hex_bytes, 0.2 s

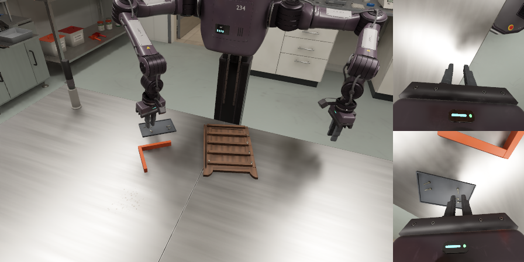R -167 687 951, -11 98 14, -78 0 -63, 13. L 558 642 850, 0 100 -1, 3 1 100, 24. Base. Camera 1490, 3 60 80, 100 -4 0

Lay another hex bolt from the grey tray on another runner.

8737F8881800800800CA4800800800800800800C7B800800800
